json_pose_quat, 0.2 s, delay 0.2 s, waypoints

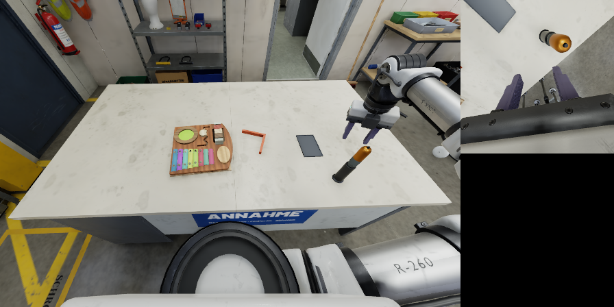R 639 -421 266, -3 -10 -99, -47 -88 10, 51. Base. Head 0 52. Camera 245 0 683, 62 0 -79, 0 -100 0
{"arm": {"position": [0.639, -0.421, 0.266], "rotation": [0.052, 0.969, -0.243, -0.001], "gripper": 0.051}, "base": [0.000, 0.000, 0.000], "head": [-0.001, 0.907]}

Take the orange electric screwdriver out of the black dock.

{"arm": {"position": [0.637, -0.477, 0.279], "rotation": [0.015, 0.925, -0.381, -0.001]}, "base": [0.000, -0.001, 0.000], "head": [-0.017, 0.907]}
